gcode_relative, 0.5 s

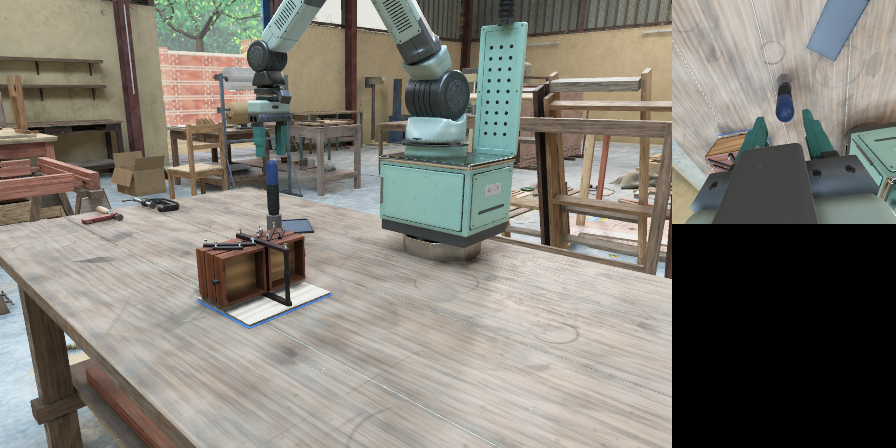R 283 -323 251, 1 0 -100, -100 2 -1, 51. Camera 1030 668 389, -68 -69 -26, -71 70 -1

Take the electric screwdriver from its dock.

G91 G1 X-0.6 Y0.8 Z-58.5 A0.0 B0.0 C0.0 S47.2
